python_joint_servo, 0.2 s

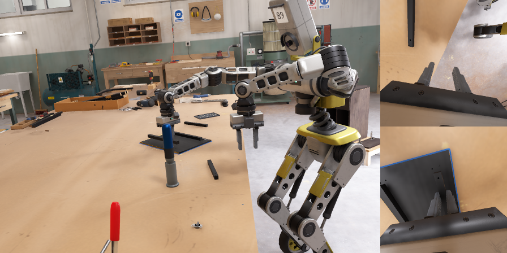R joints 96 29 -116 48 -70 77 -96, 595 -298 48, 0 0 -100, 93 36 0, 14. L joints 120 37 -125 97 -68 73 -58, 463 188 122, -1 1 -100, -95 31 1, 45. Torso joints 303. Base. Camera 1077 1181 521, -36 -90 -26, -92 39 -8
right.servo_j([1.674, 0.512, -2.023, 0.830, -1.221, 1.342, -1.682])
right.gripper.move(0.014)
left.servo_j([2.086, 0.639, -2.174, 1.699, -1.186, 1.269, -1.014])
left.gripper.move(0.045)
torso.move(0.303)
base.move(0.000, 0.000, 0.000)

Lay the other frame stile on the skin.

right.servo_j([1.655, 0.506, -2.022, 0.817, -1.225, 1.327, -1.687])
right.gripper.move(0.000)
